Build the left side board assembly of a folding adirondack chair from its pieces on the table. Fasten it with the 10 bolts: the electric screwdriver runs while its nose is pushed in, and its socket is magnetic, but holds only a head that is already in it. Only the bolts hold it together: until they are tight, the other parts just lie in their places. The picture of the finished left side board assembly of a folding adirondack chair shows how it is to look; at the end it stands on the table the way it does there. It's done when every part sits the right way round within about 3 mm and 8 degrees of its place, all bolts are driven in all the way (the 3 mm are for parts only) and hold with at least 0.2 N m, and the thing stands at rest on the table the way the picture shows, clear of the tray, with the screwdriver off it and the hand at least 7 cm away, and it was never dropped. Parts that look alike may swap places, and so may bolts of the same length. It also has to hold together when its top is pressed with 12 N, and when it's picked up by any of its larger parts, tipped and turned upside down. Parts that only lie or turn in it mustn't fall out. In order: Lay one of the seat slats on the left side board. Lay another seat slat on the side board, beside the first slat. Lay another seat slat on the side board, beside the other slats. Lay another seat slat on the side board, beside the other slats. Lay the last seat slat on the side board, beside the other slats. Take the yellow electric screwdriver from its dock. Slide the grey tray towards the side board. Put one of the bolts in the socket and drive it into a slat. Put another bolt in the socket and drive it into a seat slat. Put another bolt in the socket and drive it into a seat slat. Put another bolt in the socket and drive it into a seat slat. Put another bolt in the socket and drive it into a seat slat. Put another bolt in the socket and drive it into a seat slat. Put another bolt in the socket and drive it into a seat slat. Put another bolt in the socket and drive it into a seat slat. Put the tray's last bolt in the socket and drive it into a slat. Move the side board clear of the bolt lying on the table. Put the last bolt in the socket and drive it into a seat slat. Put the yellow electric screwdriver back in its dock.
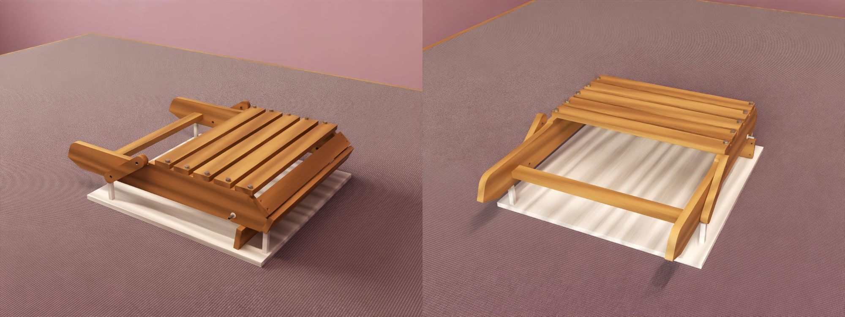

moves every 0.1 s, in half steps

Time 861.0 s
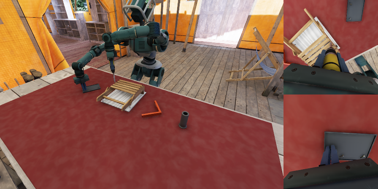C534 R376651484500600500574500567005e393588558 L447598478498600500481500598034e522535470

L499508502
L497508500
L498508499
L498508499
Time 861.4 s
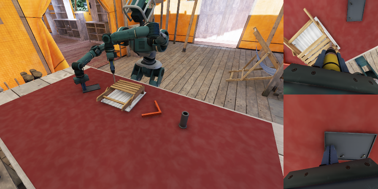C534 R376651484500600500575500566002e393588557 L447599478498600500481500598034e522535470

R500502500500500500505 L500510500
L500510500
L500510500
hold
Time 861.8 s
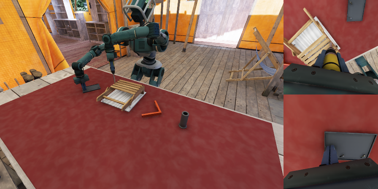C534 R376651484500600500575500566002e393588557 L447600478498600500481500598034e522535470

hold
hold
hold
hold
